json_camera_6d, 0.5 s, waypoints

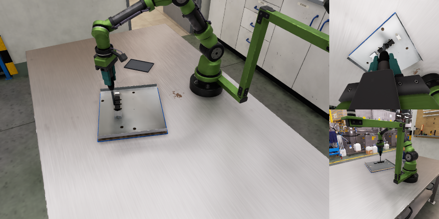R -230 -125 1024, 0 74 67, 33 -64 70, 30. Camera 752, 0 -74 -67
{"arm": {"position": [-0.230, -0.125, 1.024], "rotation": [-0.945, -0.221, 0.242, 0.328, -0.637, 0.698], "gripper": 0.030}}

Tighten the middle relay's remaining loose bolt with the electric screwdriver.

{"arm": {"position": [-0.230, -0.121, 1.027], "rotation": [-0.945, -0.222, 0.241, 0.328, -0.635, 0.699], "gripper": 0.000}}
